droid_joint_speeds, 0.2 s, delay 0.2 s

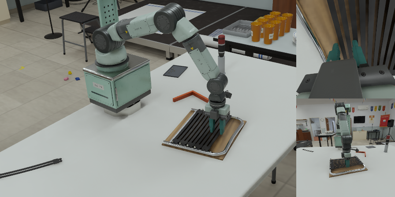R joints -5 63 6 87 -11 31 94, 533 55 32, 0 0 -100, -97 -23 0, 33. Camera 1361 -1194 1006, -62 63 -47, 74 67 -8

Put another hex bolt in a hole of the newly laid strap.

[-0.15, -0.17, -0.03, 0.23, -0.15, -0.08, -0.13, 0.65]
